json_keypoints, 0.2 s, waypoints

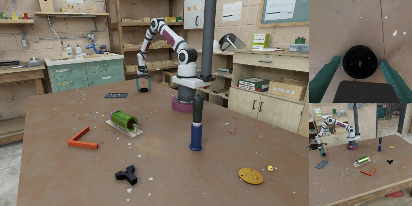R 43 -441 19, -1 0 -100, -97 26 1, 80. Camera 679 774 408, -48 -80 -35, -85 52 -3
{"arm": {"points": [43.9, -440.9, 138.8, 91.3, -454.1, 18.4, -5.4, -428.4, 19.1]}}

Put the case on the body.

{"arm": {"points": [43.9, -440.7, 137.2, 91.2, -454.0, 16.8, -5.4, -428.3, 17.6]}}
